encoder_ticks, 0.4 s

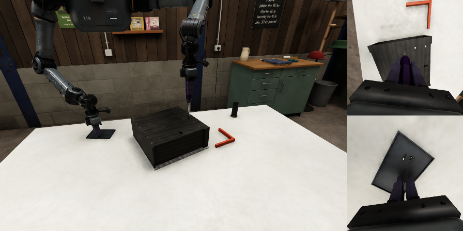R joints -3 23 -44 85 -34 -63 143, 255 -135 20, -1 -1 -100, 91 41 -1, 12. L joints 92 60 -121 100 -61 -4 34, 437 379 289, 0 0 -100, 99 -10 0, 27. Torso joints 639. Base. Camera 1208 74 581, -85 24 -46, 28 96 -2
2016,2311,1548,3019,1667,1327,3678,12,3096,2726,675,3191,1349,2001,2431,27,639,0,0,2048

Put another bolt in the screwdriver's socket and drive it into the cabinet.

2020,2309,1540,3007,1678,1337,3673,12,3092,2723,676,3188,1352,2000,2430,0,639,0,0,2048
